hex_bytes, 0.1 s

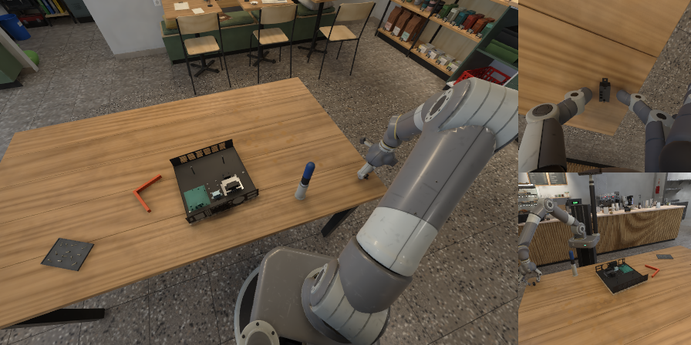R 495 760 513, 0 100 0, 82 0 57, 39, tips 0 -33 176, 30 125 157, 0 30 178, -30 123 158. Base. Head 12 56. Camera 790, 0 83 56, 100 0 0

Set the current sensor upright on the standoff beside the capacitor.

7F680081E800800800BCA800800800800800800800800800800800800800800800800800
